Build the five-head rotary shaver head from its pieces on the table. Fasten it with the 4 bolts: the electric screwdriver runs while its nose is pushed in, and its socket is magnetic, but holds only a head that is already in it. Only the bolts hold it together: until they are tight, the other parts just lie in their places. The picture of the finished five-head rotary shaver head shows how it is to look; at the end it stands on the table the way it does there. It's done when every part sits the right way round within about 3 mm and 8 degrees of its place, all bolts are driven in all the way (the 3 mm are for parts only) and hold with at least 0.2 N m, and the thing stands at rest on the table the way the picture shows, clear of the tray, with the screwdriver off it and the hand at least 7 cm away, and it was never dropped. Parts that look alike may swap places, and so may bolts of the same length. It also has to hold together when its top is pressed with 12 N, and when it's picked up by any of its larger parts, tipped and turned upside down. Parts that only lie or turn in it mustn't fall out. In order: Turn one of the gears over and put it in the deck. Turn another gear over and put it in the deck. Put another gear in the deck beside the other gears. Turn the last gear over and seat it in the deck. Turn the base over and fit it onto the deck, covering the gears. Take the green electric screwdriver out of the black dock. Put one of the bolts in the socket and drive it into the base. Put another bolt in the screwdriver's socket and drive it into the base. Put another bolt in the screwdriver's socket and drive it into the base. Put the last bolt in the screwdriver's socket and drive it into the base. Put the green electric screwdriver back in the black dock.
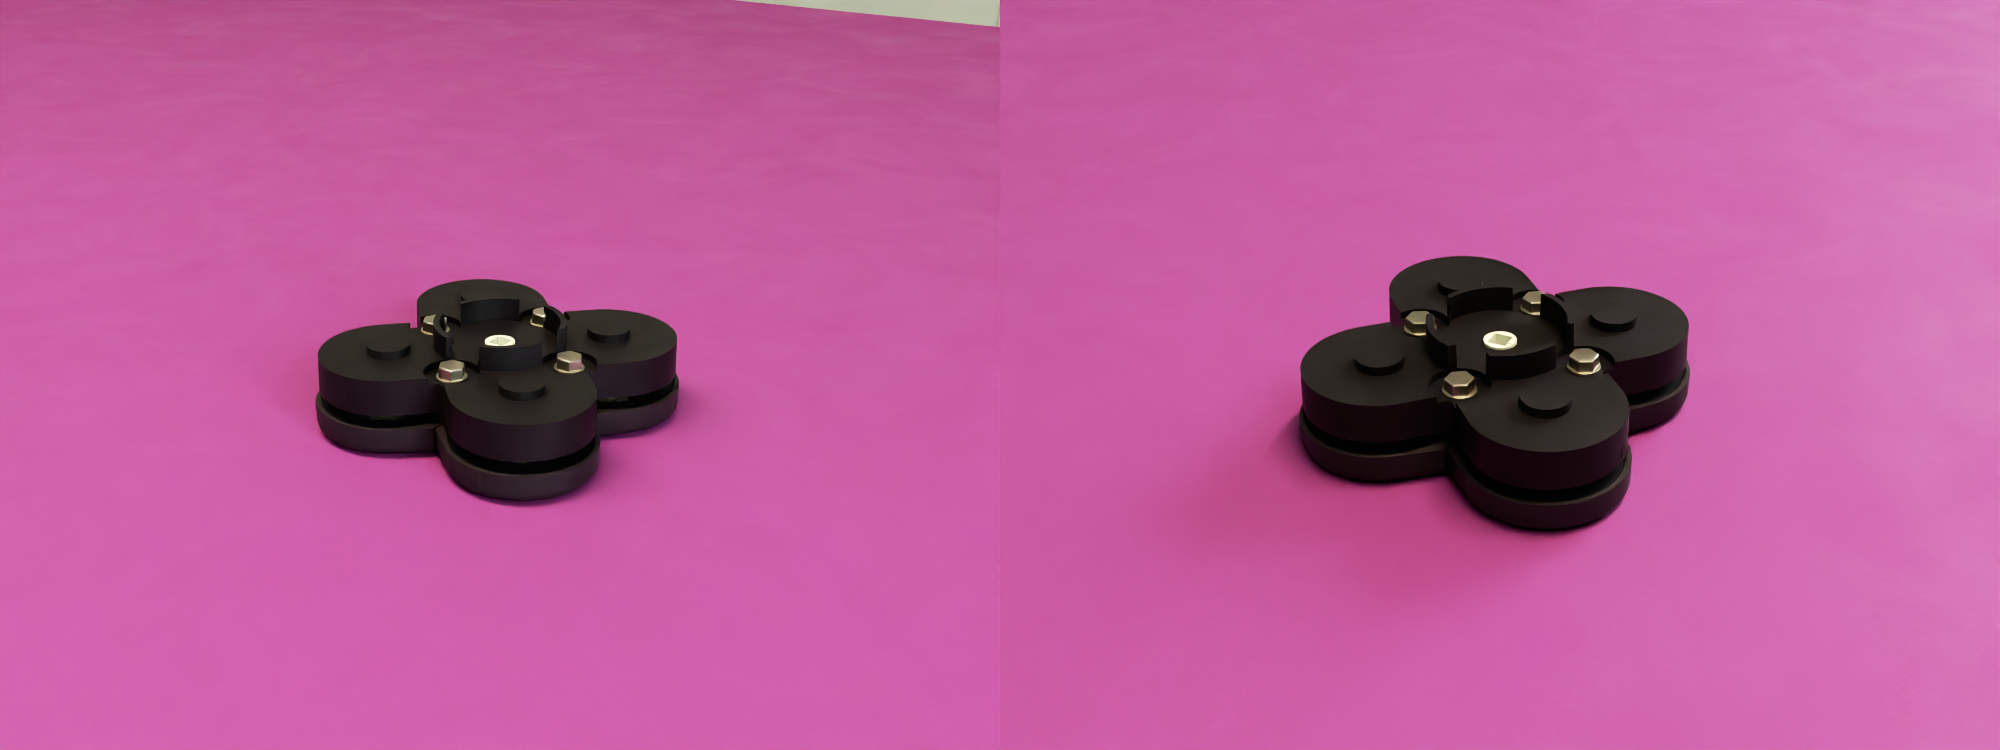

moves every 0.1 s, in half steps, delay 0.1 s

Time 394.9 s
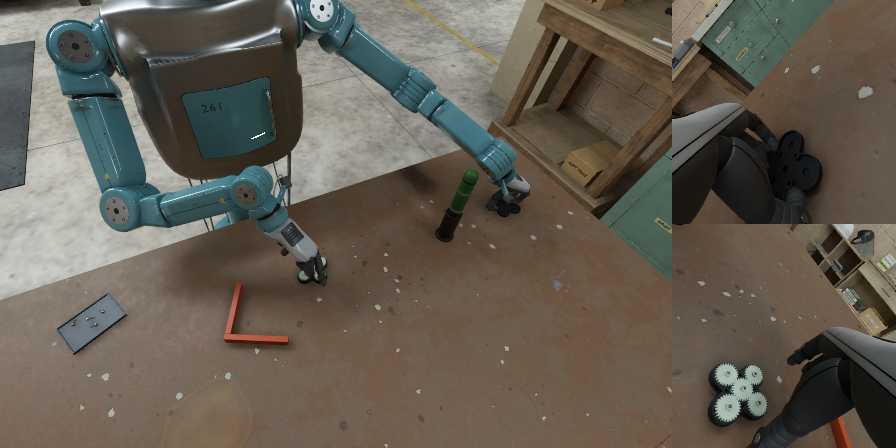C552 R487671353501600500577500436072t515488623i515606624m507543574e398645372 L624686412500600499406500467031t516485610i515422611m507455564e554627461

hold
hold
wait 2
Li500503499
hold
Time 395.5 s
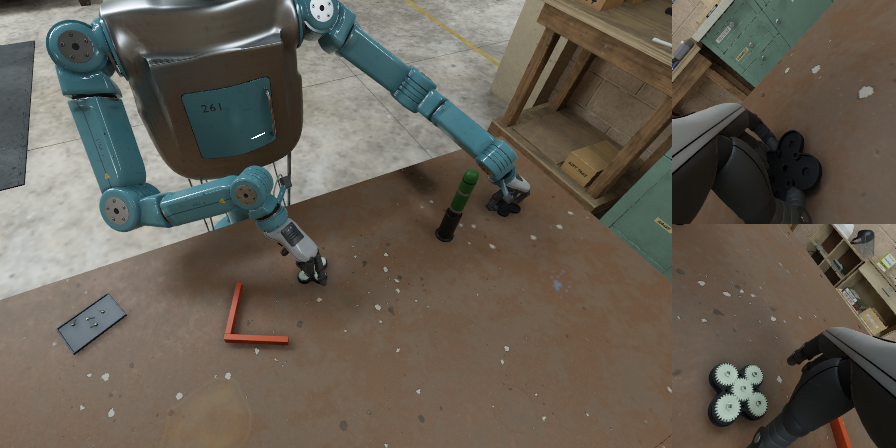C552 R487671353501600500577500436072t515488623i515606624m507543574e398645372 L624686412500600500406500467031t516484609i515422611m507455564e554627461

hold
Lt500497499
hold
hold
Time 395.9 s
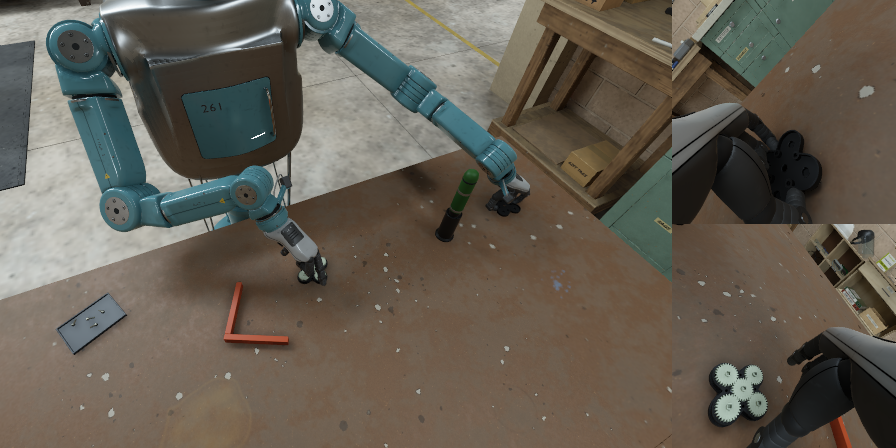C552 R487671353501600500577500436072t515488623i515606624m507543574e398645372 L624686412500600500406500466031t515484609i515422611m507455564e554627461

hold
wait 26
R499498498t500505502i500495502 L500498500t501497499
R494488495505500489500t500506502i500491503 L498476501
R486476490509498479500t500507502i500490503m500500497 L496452501t501497500
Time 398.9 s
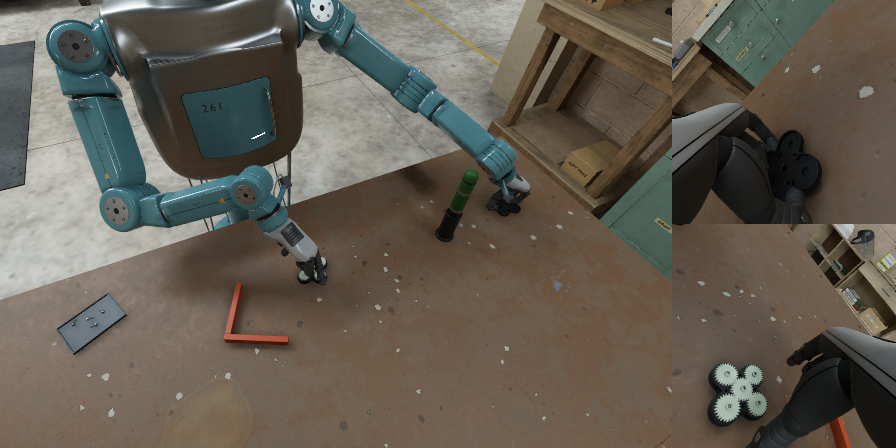C552 R487671353502600501577499436068t515490624i515603625m507543574e398645372 L624685412500600500406500466031t516484608i515422611m507455564e554627461

R478474486512498472500t500506501i500492502 L484444499496500505500i500503499
R477474484513498469500t500502501i500496501m500500497 L472452495494502512500t500497500
R478476483513498466500t500502500i500497500m500500497 L456464497487504519500
R478478483513498466500t500501500i500499500m500500497 L443474499482506527500
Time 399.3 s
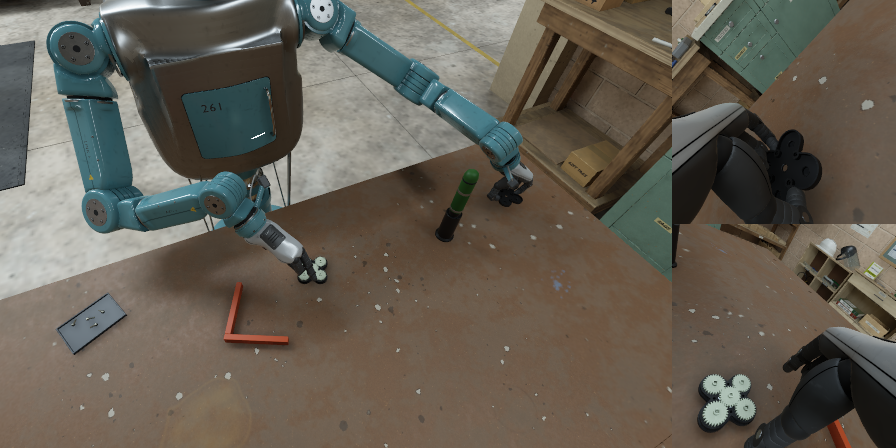C552 R484665351523597509576488437058t515496625i515594627m507543571e388647372 L619674411494600496406493468031t516484609i515422610m507455564e556625466

R478478486513498466500i500499500m500500497 L433480503480506531500
R478478486516498467500m500500497 L429484503479506532500e501494553
R478478486516496467500t500501501i500498500 L428486502479506532500
R480480485513498466500t500501500i500500499m500501498 L428488499479506532500
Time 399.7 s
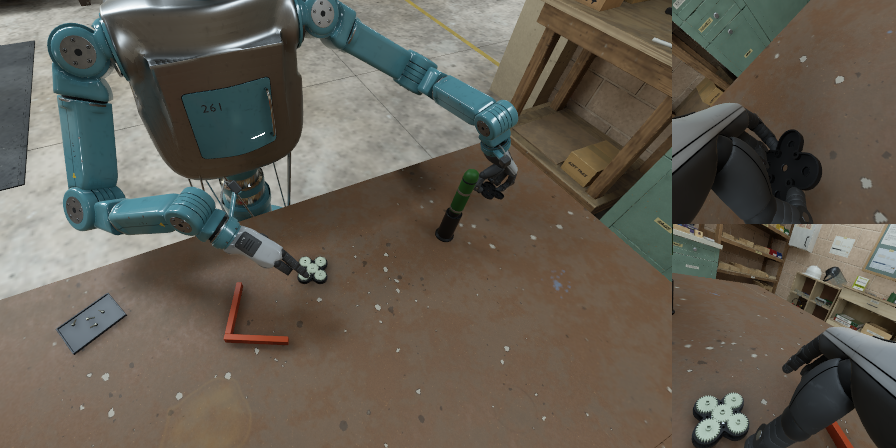C552 R480660348545587520573476436055t515498625i515592627m507543567e376648374 L604670411473595482408469475031t516484609i515422610m507455564e557624476

R480480485513498466500i500499500 L427490497477506531500
R480480485513498466500i500501500 L427488497477506531500
R478478486513498466500t500502500i500498500 L422486494477506531500
R478480486514498468500t500501500i500499499 L417486490477506531500
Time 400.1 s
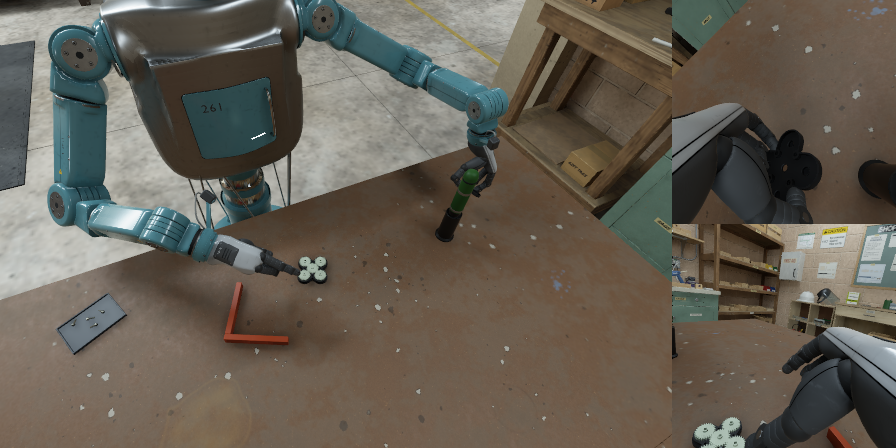C552 R476655345563573527568466435054t515499625i515592627m507544565e366649377 L590667411455584471415449484031t516484609i515422610m507455564e555625485

R480480485514498468500t500501500i500499499 L412486483476506529500
R480482485513498466500 L409486478476506529500
R480482485515498465500t500503500i500498500 L407484472478506528500
R482482485516498467500t500502500 L410482466478506525500
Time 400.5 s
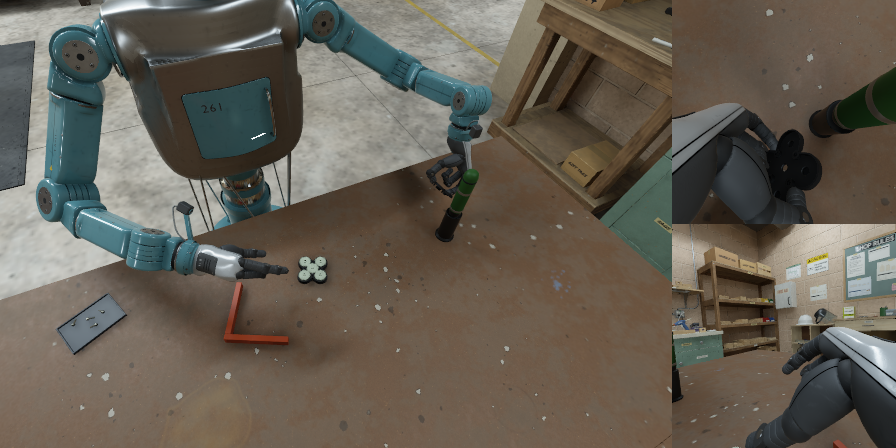C552 R472649342579550535558456431052t515500626i515590626m507544565e360648378 L568663406435565459429429499031t516484609i515422610m507455564e550630490

R484480487514496468500t500503500i500497500 L414482461479506522500
R484480487513496466500t500501500i500499500 L415482455481506521500
R484480487513498466500t500502500i500498500 L414480451482506520500
R485482489513498466500 L417482448483504517500
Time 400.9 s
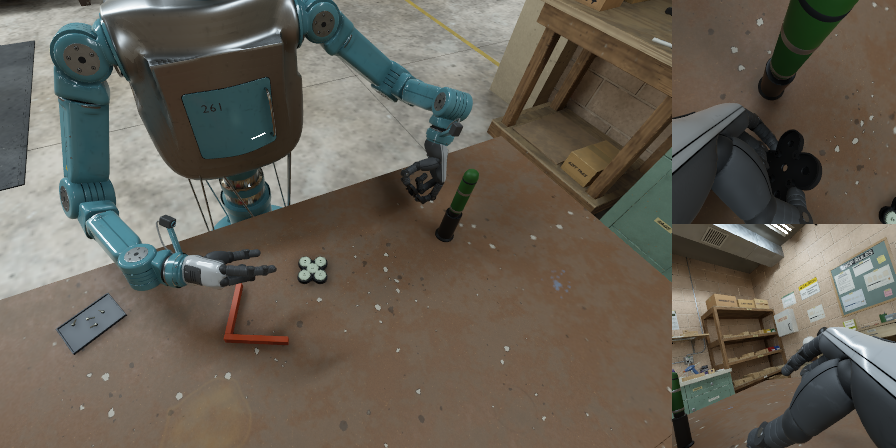C552 R468644339588525541548450428048t515503626i515587626m507544565e364653386 L548658397425547454442420513031t516484609i515422610m507455564e544638489

R490482490513498466500t500502500i500498500 L420480446484504516500
R499484496513498469500t500502500i500497500 L420476446484506516500
R524490510509498481500t500502500e536510514 L424476444486506515500
R548494523t500502500i500498500m500500499 L427478441485506513500
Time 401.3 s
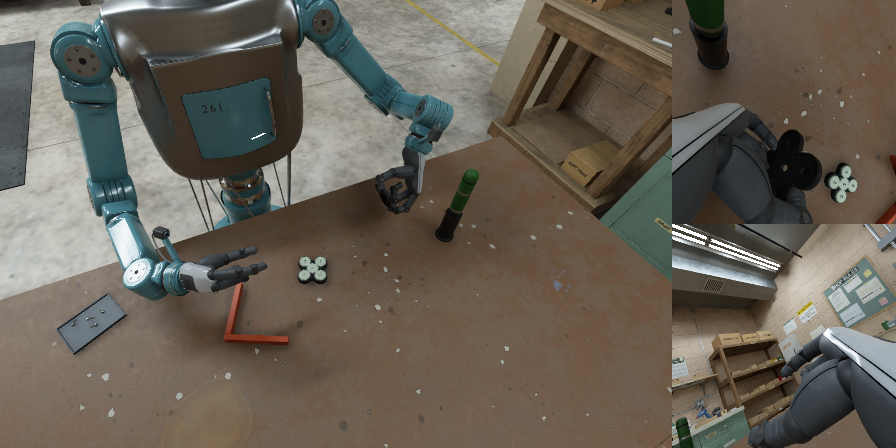C552 R467640338590501543537447424044t515505626i516585626m507544565e373658392 L530653386418532453452416525031t516484609i515422610m507455564e540644482

R540498518t500503500i500498500 L429478437486504512500
Rt500503499 L428474436488504514500
R501500502t500503499i500497499 L426472432488504514500
Rt500503499 L426474432489504512500
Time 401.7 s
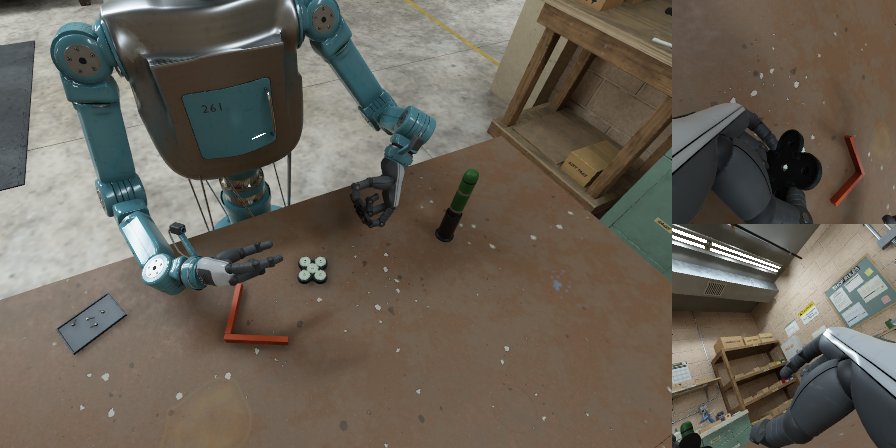C552 R473639341590500543537447423039t516509625i516582626m507544564e378659393 L514647372414520453462414535031t516484609i515422610m507455564e535649470

Rt500497500i500506500m500500506 L428476433489504512500t499497499
L428478436488506514500
Rm500500506 L425478438486506515500
Rm500500505 L423480442488504514500t500497500
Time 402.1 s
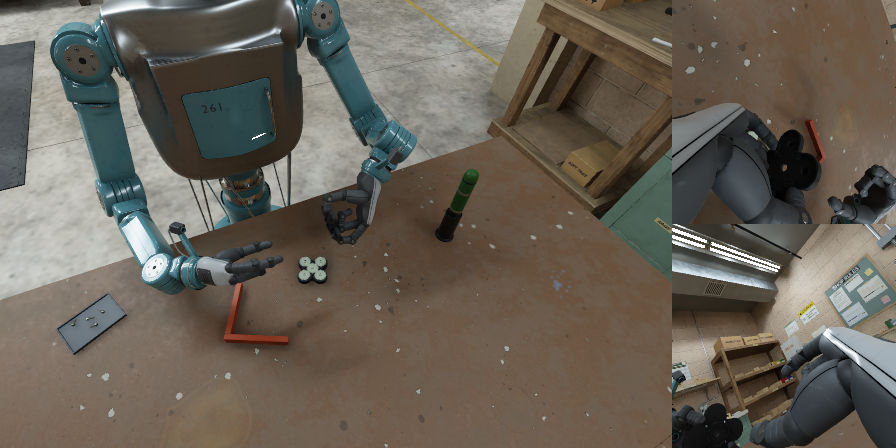C552 R473639341590500543537447423043t516507625i516587626m507544570e378659393 L498642358410507456472414543030t515484608i515422610m507455564e528652456

L420486449491502509500
L420492456
L447496474e480498475
L481498491
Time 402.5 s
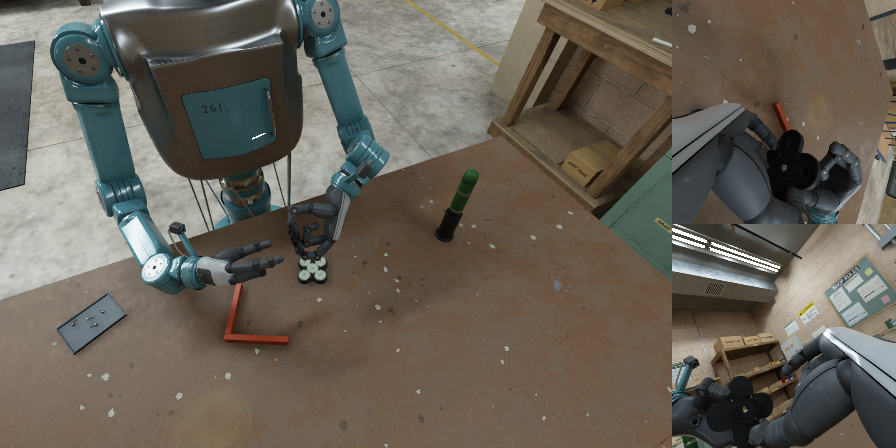C552 R473639341590500543537447423044t516506625i516587626m507544574e378659393 L481638348409500458478415548030t515484609i515422610m507455564e519654446

hold
L501502502
Lt501497500
hold
hold
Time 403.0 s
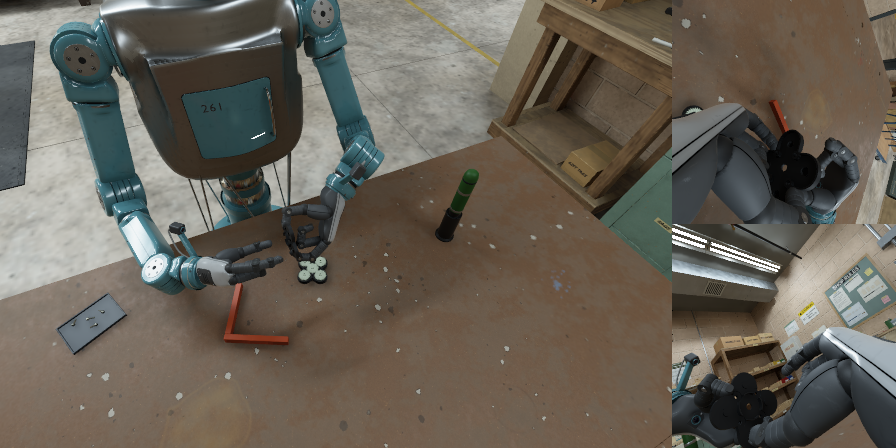C552 R473639341590500543537447423045t516506625i516587626m507544574e378659393 L480638348410500457477415548030t515484609i515422610m507455564e518653445

hold
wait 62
R505498507t500498500i500501500
R512496521t500503500i500497500m500499499
R518494529t500505500i500495500m500500497
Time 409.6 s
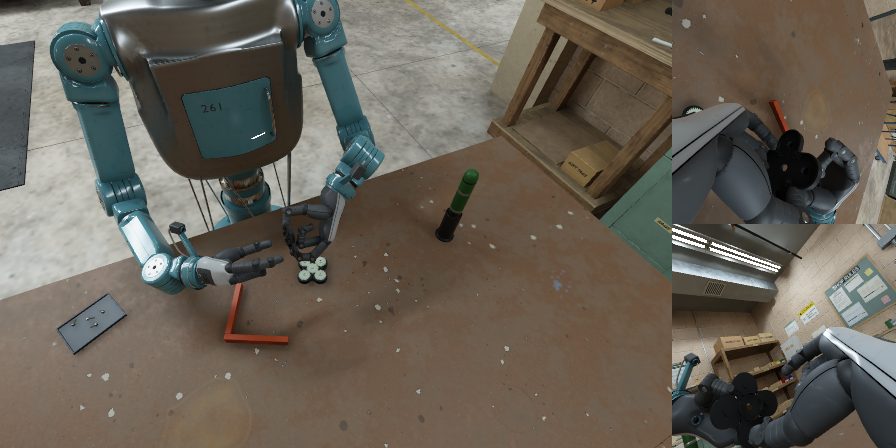C552 R474639341590500543537447423045t516506625i516588626m507544574e378659393 L480638348410500457477415548030t516484609i515422610m507455564e518653445

R517496525500500497500t500506500i500494500m500500497
R516498516t500505500i500496500m500500497
R515500511500500500500t499498500i499503500m500500503
R516500508i499503500
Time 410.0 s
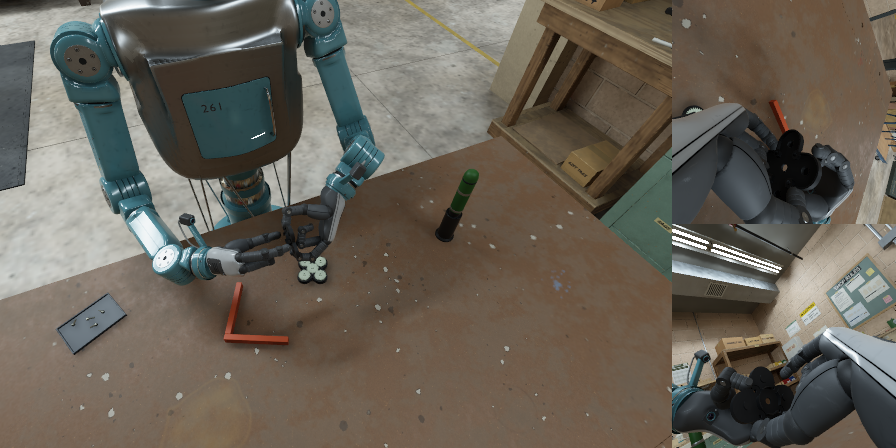C552 R477638346590499543536447423037t516511625i516582626m507544571e379660396 L480638348410500457477415548030t516484609i515422610m507455564e518653445

R515500507
R513500505t500504499i500495499
Rt500510499i500490499
Rt500510500i500495500
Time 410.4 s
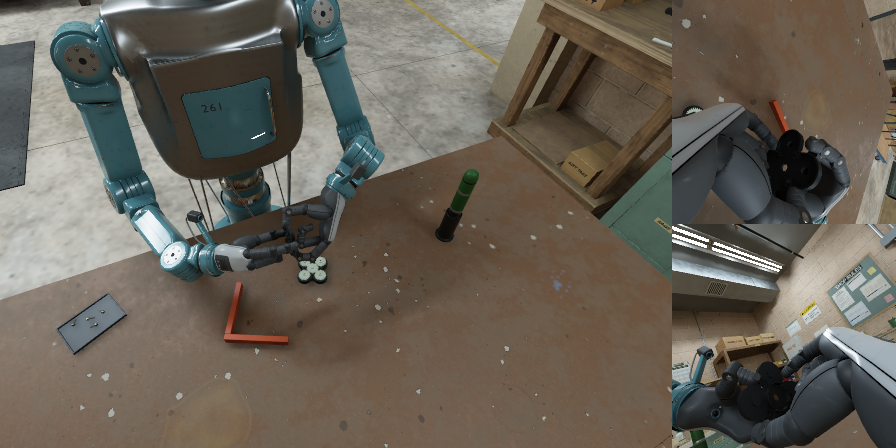C552 R481638348590499543536447423039t515510625i515583626m507544574e381660397 L480638348410500457477415548030t516484609i515422610m507455564e518653445

Rt501503500i501497500m500500499
Rt501505500i501494500m500500497
hold
Rt500507499i500492499m500500497
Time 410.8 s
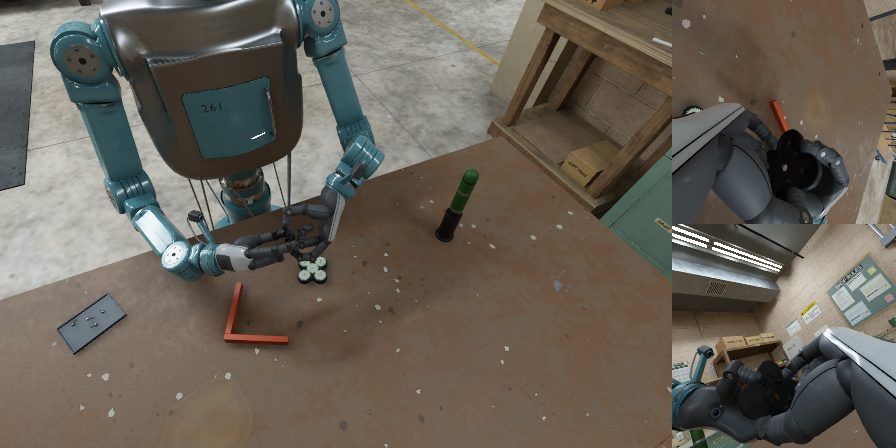C552 R481638348590499543536447423031t515515625i515578625m507544573e381660397 L481638348410500457477415548030t516484609i515422610m507455564e518653445

Rt500508499m500500497
Ri501492499m500500497
Rm500500497
Rm500500497
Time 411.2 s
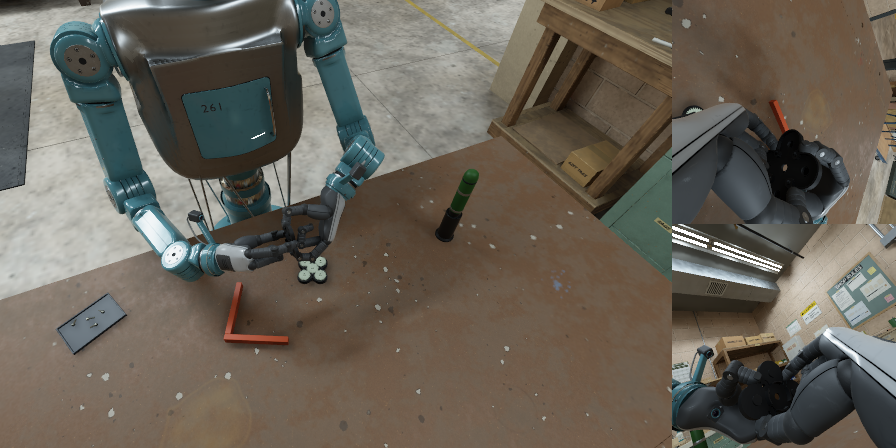C552 R481638348590499543536447423030t515515624i515577625m507544569e381660397 L480638348410500457477415548030t516484609i515422610m507455564e518653445

Rm500500497e536508531
Rm500500497
hold
Rm500501498
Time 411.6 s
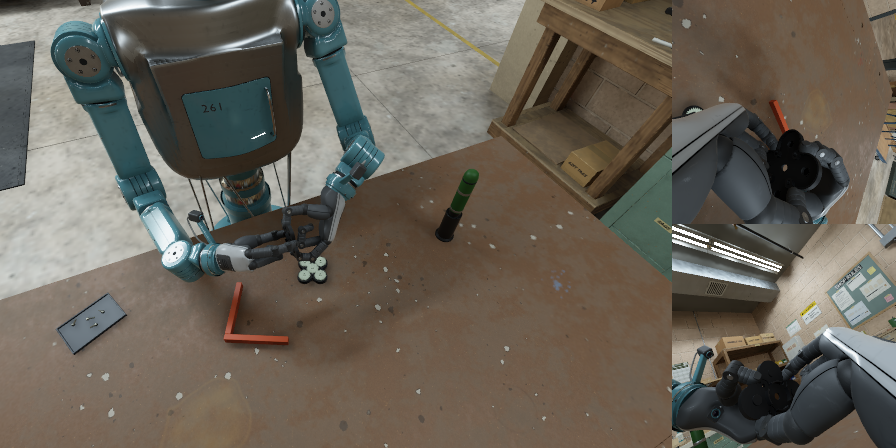C552 R481638348590499543536447423030t515515624i515577625m507544565e386661400 L481638348410500457477415548030t516484609i515422610m507455564e518653445

hold
hold
Lt499497499
hold
Rt501508499 Lt500497499
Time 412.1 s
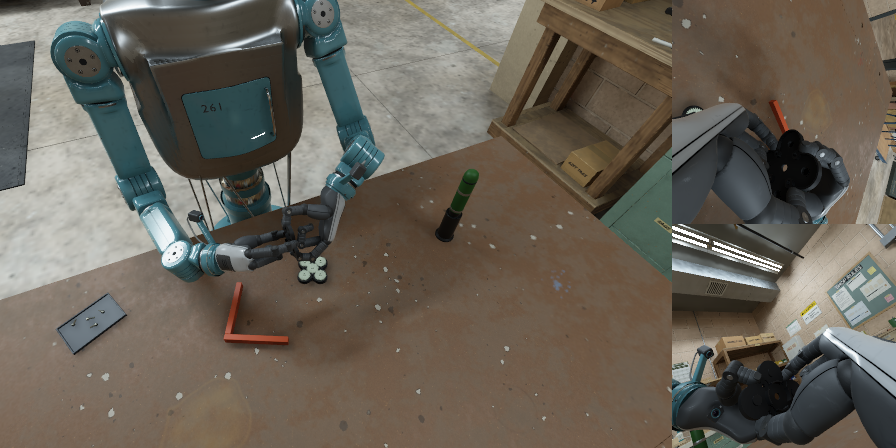C552 R481638348590499543536447423031t515515624i515577625m507545563e386661400 L480638348410500457477415548030t516484609i515422610m507455564e518653445

hold
hold
hold
hold
hold
hold
hold
hold
hold
hold
hold
hold
hold
hold
hold
Lt500497500
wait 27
Rt502508499
hold
hold
hold
hold
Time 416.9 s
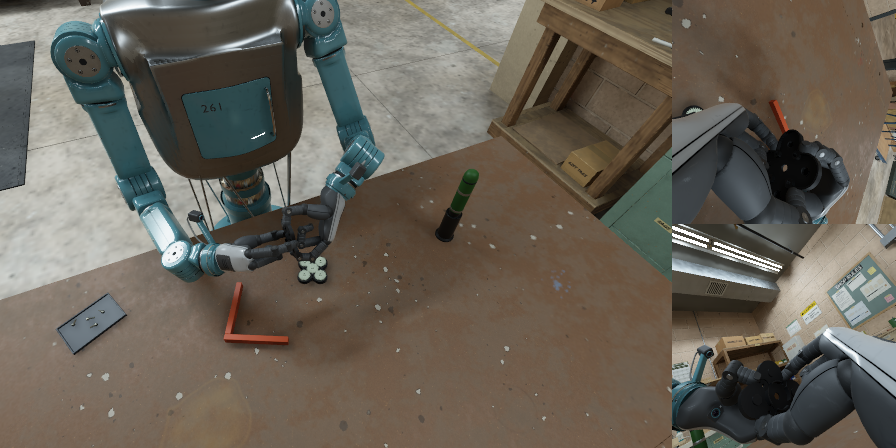C552 R481638348590499543536447423030t515515624i515577625m507545563e386661400 L480638348410500457477415548031t516484609i515422610m507455564e518653445

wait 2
Rt501508499
hold
Rt501509499i501491499 Lt500498500i500502500
Rt501510499 Lt500499500i500501500
Lt500501501i500499501
Lt500502503i500498503
Lt499502504i500498505
Rm500500499 Lt499502505i500497505
Lt498506509i500496507m500501503
Lt500505507i500495506m500501506
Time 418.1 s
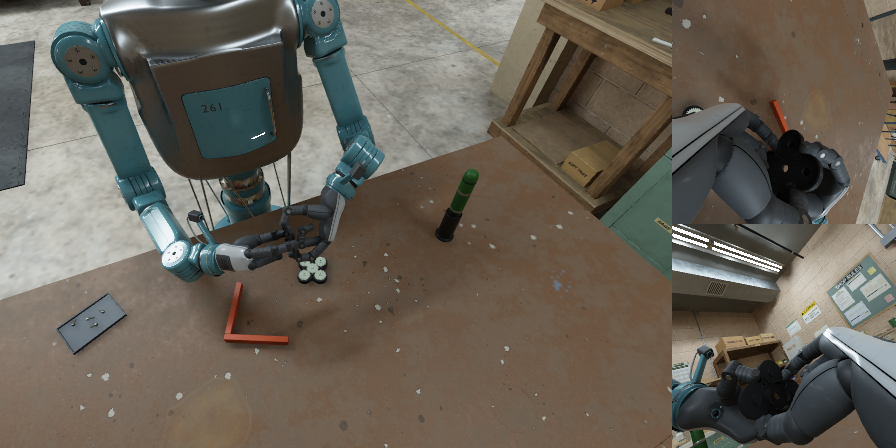C552 R481638348590499543536447423030t515515624i515577625m507545563e386661400 L481638348410500457477415548035t515487613i515419616m507455564e518653445

Lm500501507
Li500498501m500500506
Lt500501500m500500504
hold
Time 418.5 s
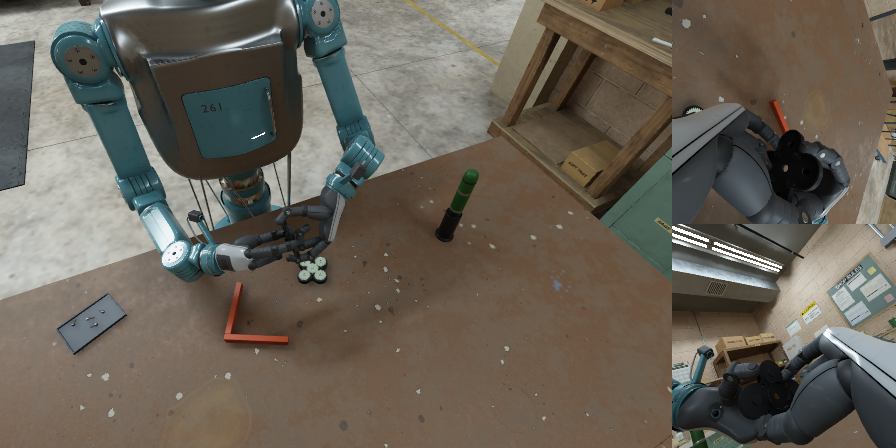C552 R481638348590499543536447423030t516516624i515577625m507545562e386661400 L480638348410500457477415548042t515492620i515414621m507457571e518653445

R493500497 L513500505
R478502489e478498489 L543500519t500501500m500500501
R470506485501500504500e458496478 L565500530t500498496i500504493
R474508487501502519500 L563500531t500495492
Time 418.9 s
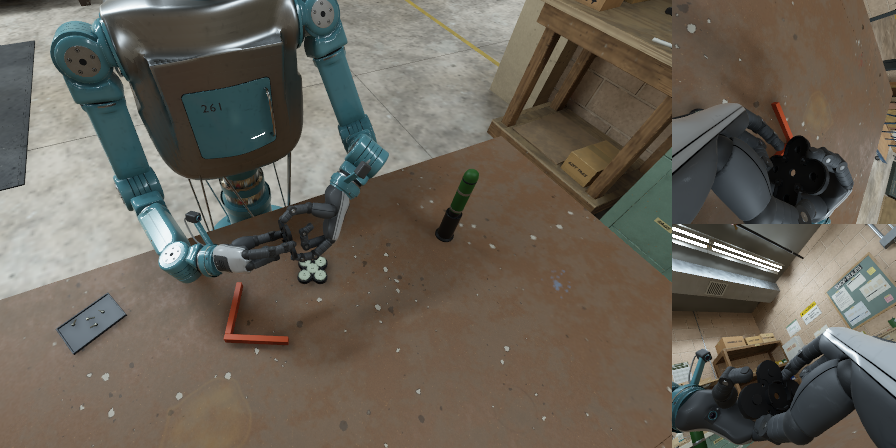C552 R479638347590499543536447423030t516516624i515577625m507545562e384661399 L484639350410500457477415548043t515493620i515413621m507457574e520653447

R481510491501502529500 L555502530499498498500t501491488i501507488
R485512496500502534500 L553504534497492495500t501491492i500503496
R489514498499500537500 L558504540495486489500t500498500i500503499m500500499
R489514498499500537500 L562504547490480482500t499497501i500505499m500500497
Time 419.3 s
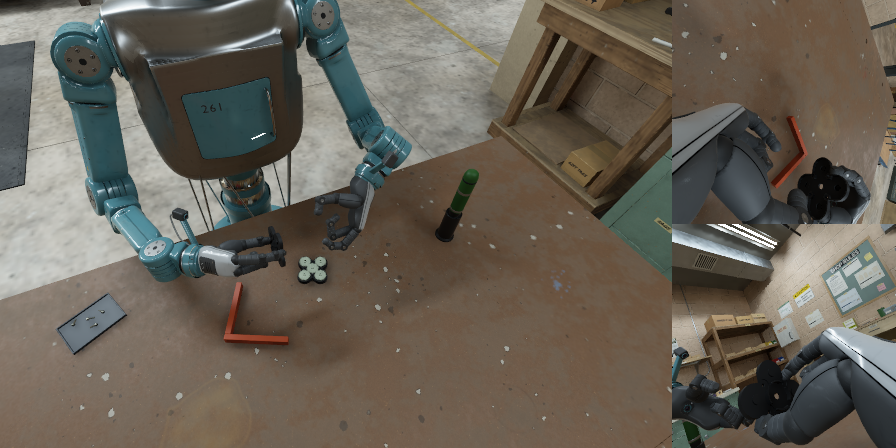C552 R474641345589516542545455423030t516516624i515577625m507545562e370658392 L497639356411501454474416548030t516484609i516421610m507457574e526653455

R490514497498500536500 L565504550488474479500t500497499i501506496
R493516497496500537500 L564504553489472478500m500500497
R496516498496500537500 L565504554489472478500t501496497i501504497m500500497
R499516498495502535500 L567506553488472479500t501497497m500500497
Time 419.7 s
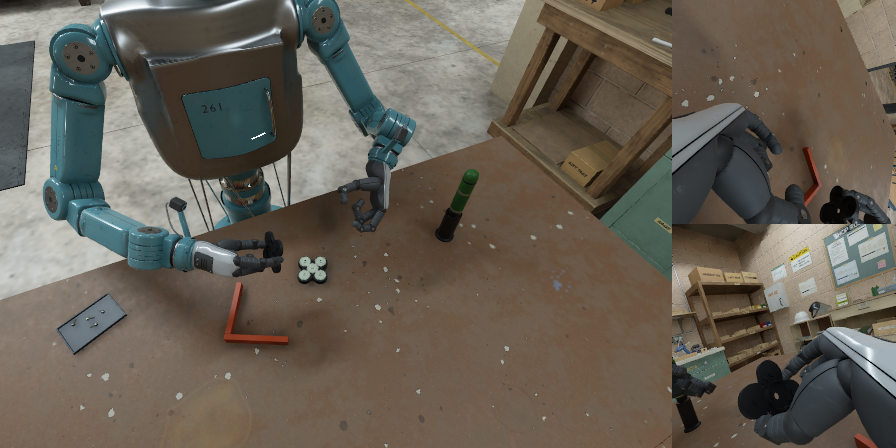C552 R472645345581540542555468423030t516516624i515577625m507545562e360649380 L512640366421509439454425548024t516481609i516426608m507456571e528653471

R501518502494502536500 L566508552487472478500m500500497
R505518504494504536500 L563506551487474478500t500502499i499497501m500500505
R508520504491508536500 L562504550488472479500
R511520505490512534500 L562504550488472479500
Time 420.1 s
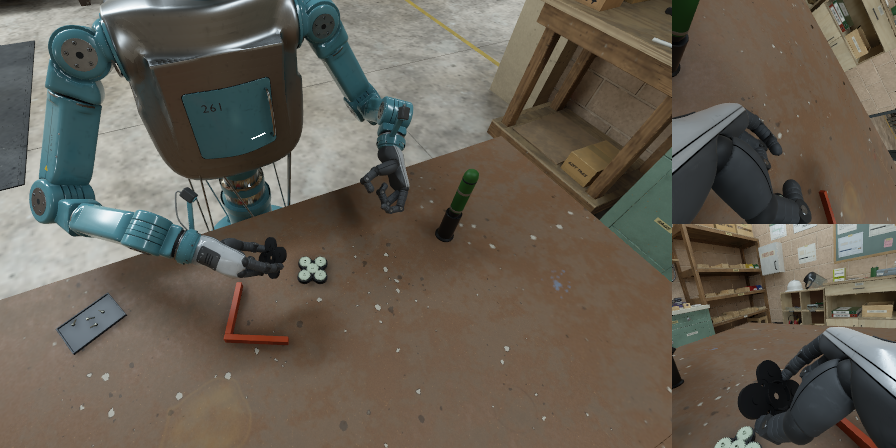C552 R472650345569562539561481423030t516516624i515577625m507545562e360645374 L527641377437514423433439543021t516478606i517428606m507457569e524653488

R513520508491514533500 L563506551488472476500
R517520510491516533500 L564508553488472476500
R518520512490516531500 L564510553488472479500
R518520512489520530500 L562510550488472479500
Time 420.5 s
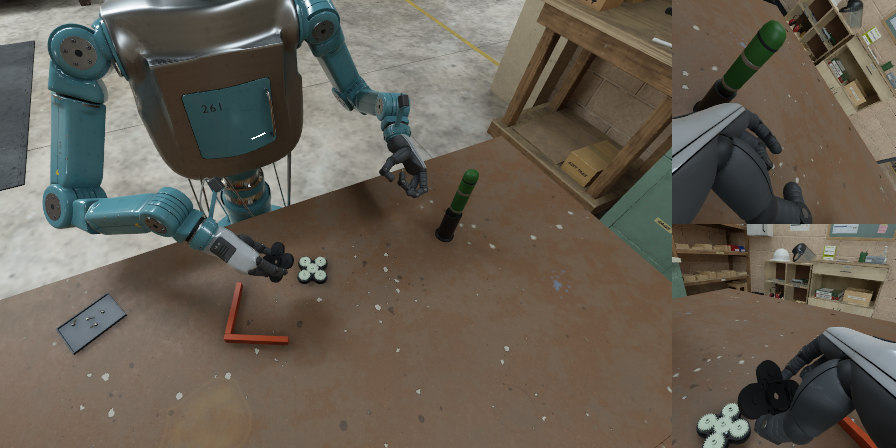C552 R474655346554579528557490418030t516516624i515577625m507545562e369646373 L541643388457516411417455532024t516480606i516426607m507456574e515653501

R519518513491522529500 L562510550487472478500
R522518514492524527500 L562508550487472478500
R524518513492524527500 L562508550488470479500
R522518514493526525500 L563510548488470479500
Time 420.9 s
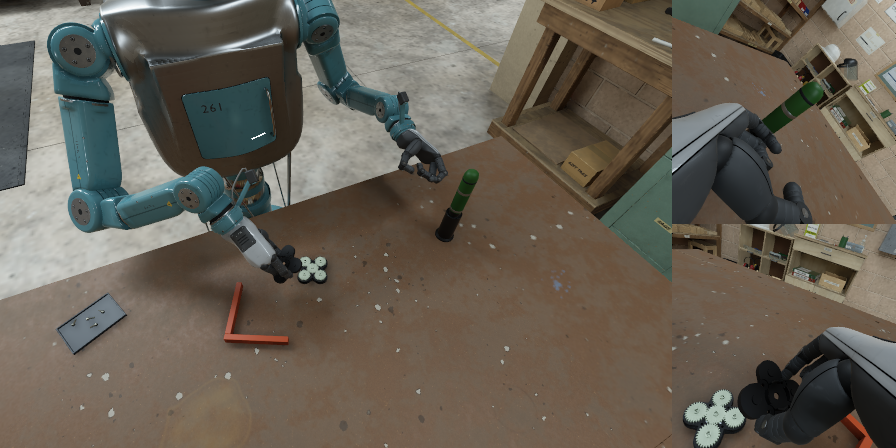C552 R478660348540591515544496410030t516516624i515577625m507545562e381648373 L556644398479512403406472517024t516480606i516426607m507456574e504653507

R519516513494526523500t500509499 L563510544487472478500
R519516513496528525500 L558510537487472478500
R518516512496528525500 L549508514490476482500
R518518512497528524500e567484509 L533506470496486491500
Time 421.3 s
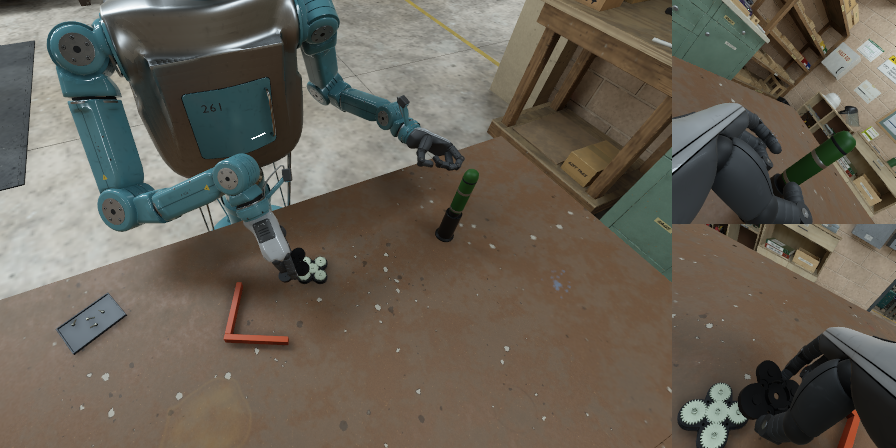C552 R482664350524597505526499404030t515516624i515577625m507545562e396648375 L570646408501504400401489499024t516480606i516426607m507456574e496654506

R518518512497526524500 L516502447
R520518511498526526500e567472502 L505500462
R516514508499522523500
R508506504e529480496
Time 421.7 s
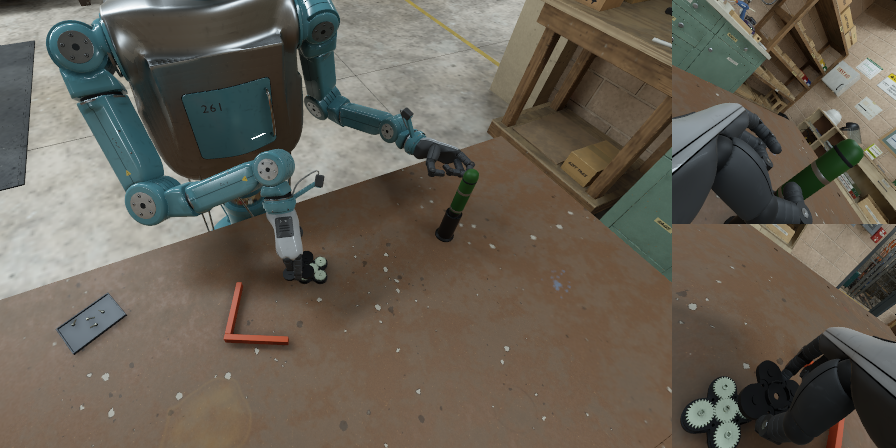C552 R485668352507600500506500400030t515516624i515576625m507545562e410644377 L575647401507502400401493493024t516480606i516426607m507456574e495659495

R501502502501502504500
hold
hold
L500500500
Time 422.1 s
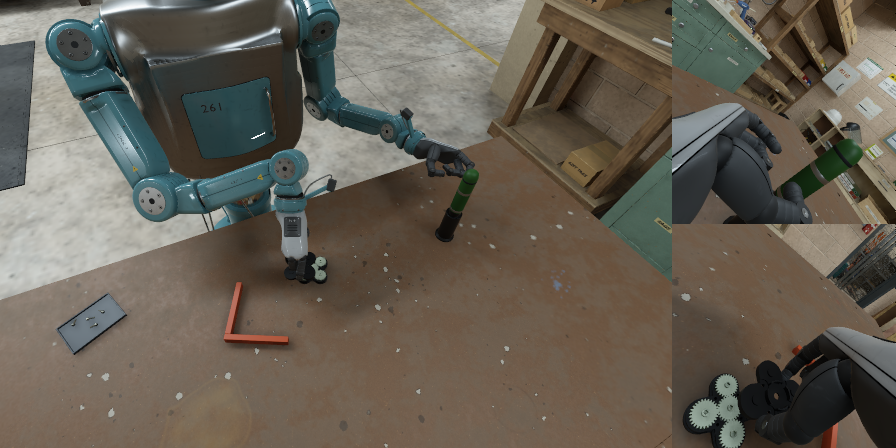C552 R486669353501600500501500400030t515516624i515576625m507545562e414641376 L574647401507502400401493493024t516480606i516426607m507456574e495659495

hold
hold
Rt501509499
hold
hold
Ri500491499
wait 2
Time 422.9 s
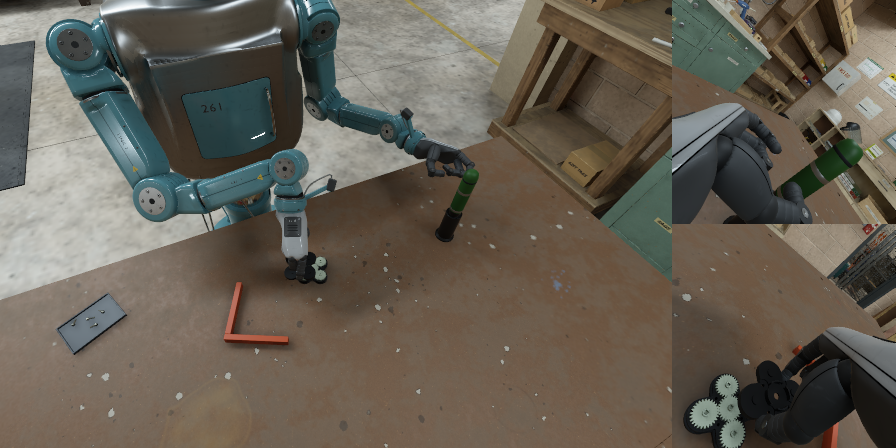C552 R486669353501600500502500400030t516516624i515576625m507545562e414641376 L574646401507502400401493493024t516480606i516426607m507456574e495659495

hold
Rt500509499
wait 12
R506504505t499509499
R514514512e508492497
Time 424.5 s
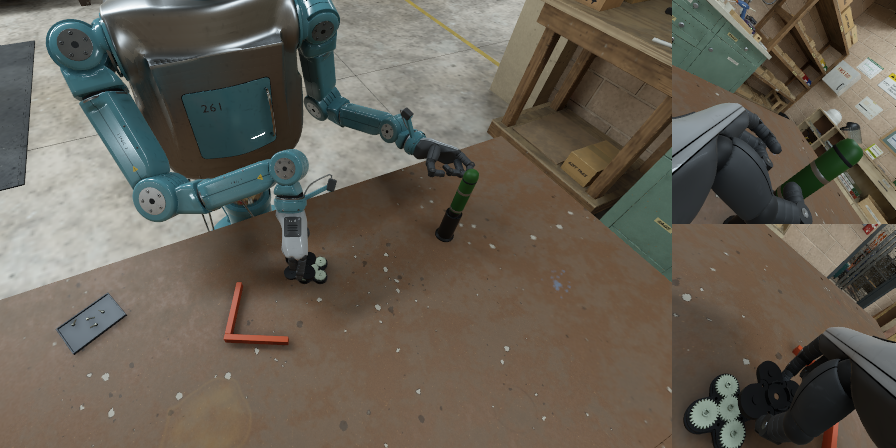C552 R486669353501600500501500400030t515516624i515576625m507545562e414641376 L574646401507502400401493493024t516480606i516426607m507456574e495659495

R522520517497500500500e511486492
R524520517t501509499e517484493
R522520517498498501500
R516522513e512492499
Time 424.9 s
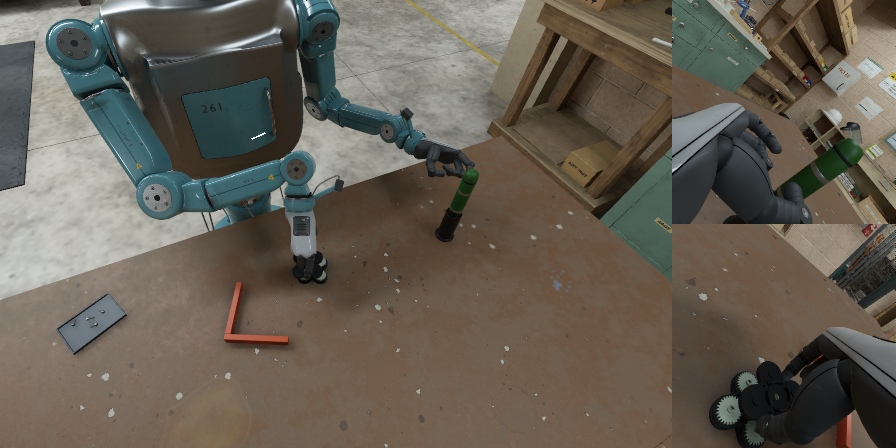C552 R490673356501600499502499400030t515516624i515576625m507545562e417639375 L574647400507502400401493493024t516480606i516426607m507456574e495659495

R510522510
R505518504e501494494
R501514502t500509499
hold
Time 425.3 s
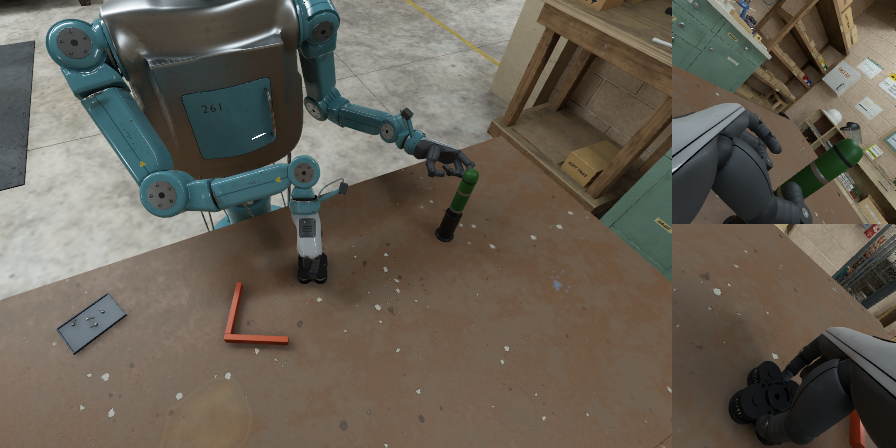C552 R492678358500600498502498400030t515516624i515576625m507545562e419638375 L574646401507502400401493493024t516480606i516426607m507456574e495659495

hold
R500500500
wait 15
R500502500499502498500e501494494
hold
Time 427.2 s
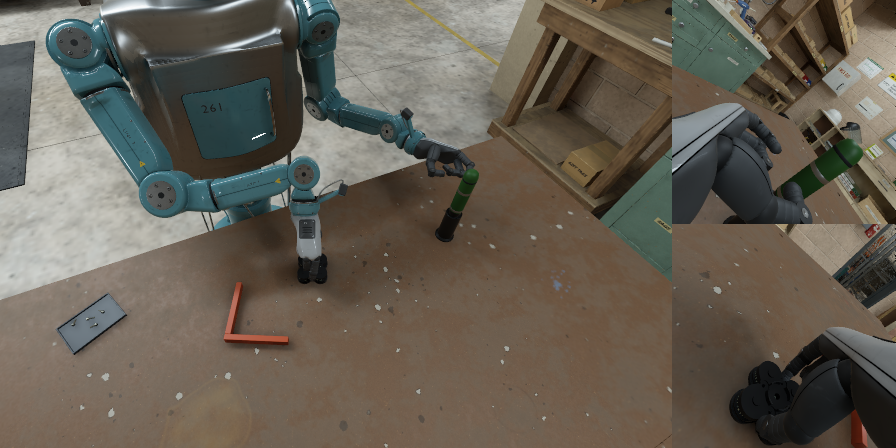C552 R492678358501600498502498400030t515516624i515576625m507545562e419637375 L574646401507502400401493493024t516480606i516426607m507456574e495659495

R500502500e501490492
R501502502
R500502500e503490490
R501504502
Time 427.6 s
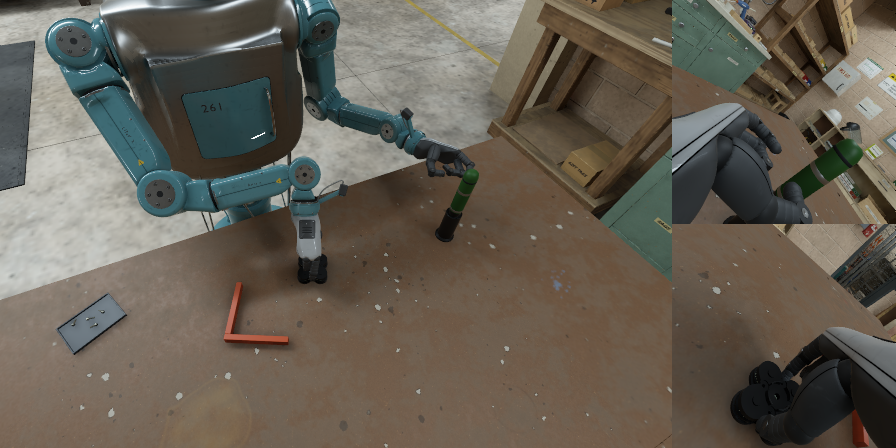C552 R492679358501600498501498400030t515516624i515576625m507545562e419636374 L574646401507502400401493493024t516480606i516426607m507456574e495659495

R500502500e503490490
R500502500
Re502488489
R500502500
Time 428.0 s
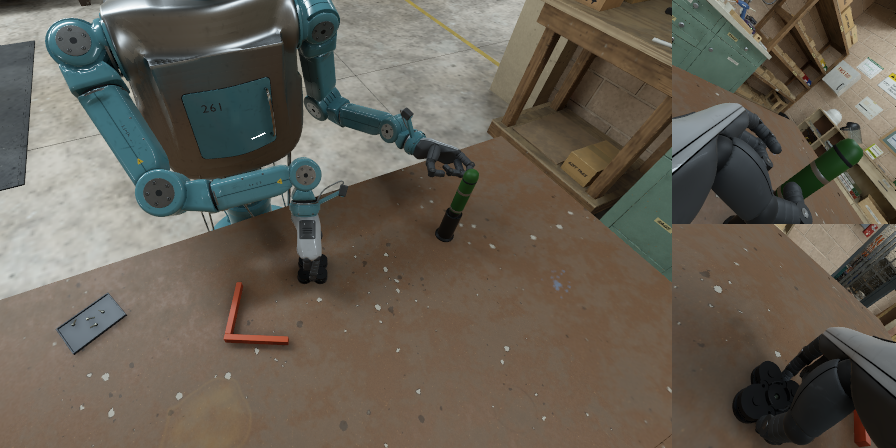C552 R492679358501600498501498400030t515516624i515576625m507545562e419634372 L574647401507502400401493493024t516480606i516426607m507456574e495659495

Re501488492
hold
R498502501t501508499i501492499e501490492
R497506502t501506499i501494499
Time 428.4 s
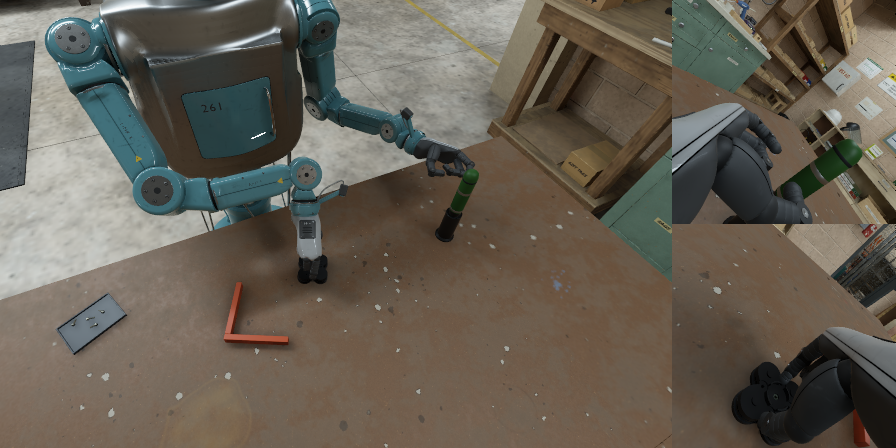C552 R493678358502600497501497400023t515520624i515572625m507545562e419632370 L574646401507502400401493493024t516480606i516426607m507456574e495659495

R496514498t501503500i501498500m500500501e499492491
R502502499500500500500t500500501m500499502e500500500
Rt501498501i500504501m500499504
R501502502m500499504
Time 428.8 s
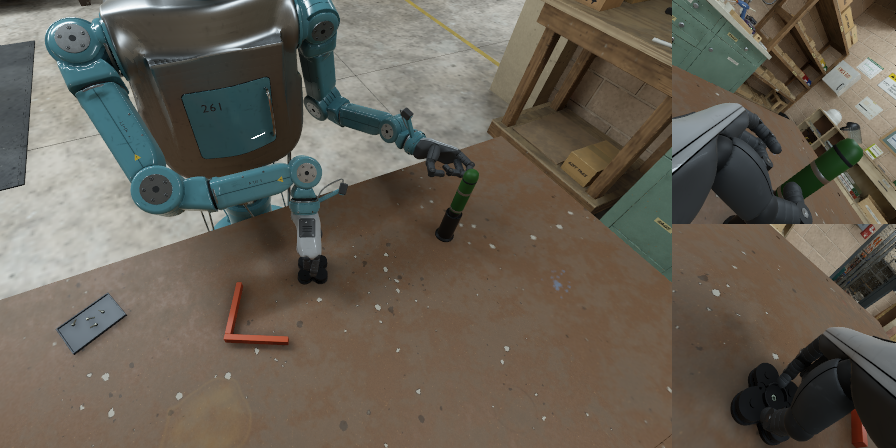C552 R493677358502600497501497400017t515524624i516568624m507544564e420630369 L574647401507502400401493493024t516480606i516426607m507456574e495659495

Rt500499500m500500504
hold
hold
hold
